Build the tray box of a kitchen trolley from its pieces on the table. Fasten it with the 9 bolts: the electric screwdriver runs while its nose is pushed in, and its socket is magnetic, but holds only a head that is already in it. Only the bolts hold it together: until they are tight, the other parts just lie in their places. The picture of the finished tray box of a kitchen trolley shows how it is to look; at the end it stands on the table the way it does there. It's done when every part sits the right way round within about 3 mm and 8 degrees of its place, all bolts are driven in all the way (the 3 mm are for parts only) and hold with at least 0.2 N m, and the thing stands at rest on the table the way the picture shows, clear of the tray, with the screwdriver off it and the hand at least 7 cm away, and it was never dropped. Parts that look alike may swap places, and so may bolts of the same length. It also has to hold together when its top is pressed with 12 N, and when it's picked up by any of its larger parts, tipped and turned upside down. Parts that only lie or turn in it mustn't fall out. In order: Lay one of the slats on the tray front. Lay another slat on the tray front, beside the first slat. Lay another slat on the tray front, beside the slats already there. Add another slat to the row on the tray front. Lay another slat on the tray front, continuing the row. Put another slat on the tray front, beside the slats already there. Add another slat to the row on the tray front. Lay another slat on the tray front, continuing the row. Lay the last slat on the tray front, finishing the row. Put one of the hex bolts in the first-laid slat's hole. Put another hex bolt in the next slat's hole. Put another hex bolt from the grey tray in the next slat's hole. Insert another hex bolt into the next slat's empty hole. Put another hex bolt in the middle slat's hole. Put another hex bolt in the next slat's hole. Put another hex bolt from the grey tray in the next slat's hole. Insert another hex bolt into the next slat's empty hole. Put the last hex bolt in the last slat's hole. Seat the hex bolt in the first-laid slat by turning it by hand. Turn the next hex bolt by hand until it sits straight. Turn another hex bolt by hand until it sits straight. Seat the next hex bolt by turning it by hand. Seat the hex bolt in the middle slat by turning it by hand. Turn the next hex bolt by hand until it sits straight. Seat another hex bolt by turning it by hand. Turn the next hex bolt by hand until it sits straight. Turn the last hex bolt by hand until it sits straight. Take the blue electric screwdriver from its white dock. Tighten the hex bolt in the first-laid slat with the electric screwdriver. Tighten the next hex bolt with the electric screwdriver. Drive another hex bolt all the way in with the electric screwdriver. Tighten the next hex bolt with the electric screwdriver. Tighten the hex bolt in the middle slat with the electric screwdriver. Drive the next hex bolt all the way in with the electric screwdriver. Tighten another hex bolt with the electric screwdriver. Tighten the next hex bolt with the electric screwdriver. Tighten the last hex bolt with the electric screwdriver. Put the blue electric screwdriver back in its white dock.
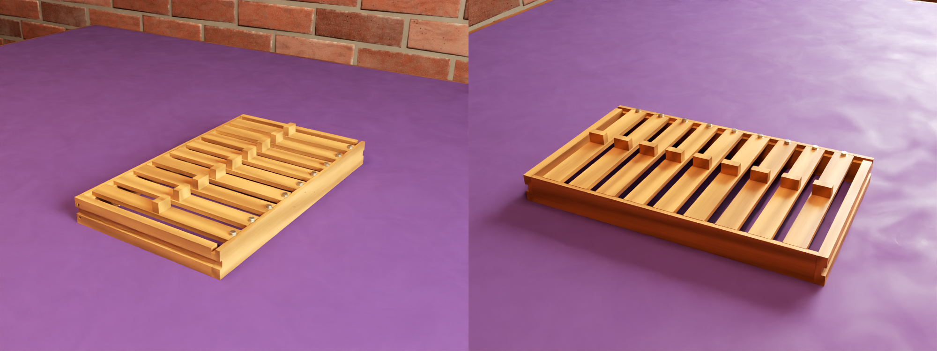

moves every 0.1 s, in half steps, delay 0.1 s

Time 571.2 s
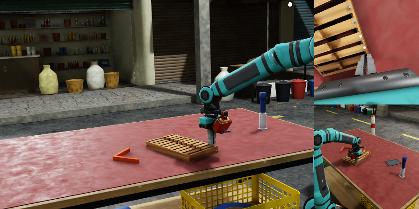C510 R557623645500600500583500555006

hold
hold
hold
hold
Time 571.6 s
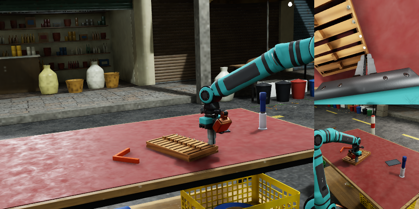C510 R557623645500600500583500555006

hold
hold
hold
hold
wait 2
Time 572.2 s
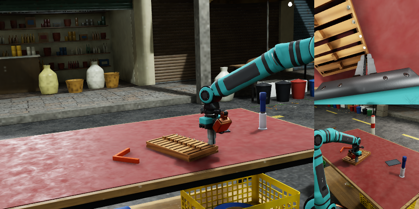C510 R557623645500600500583500555006

hold
hold
hold
hold
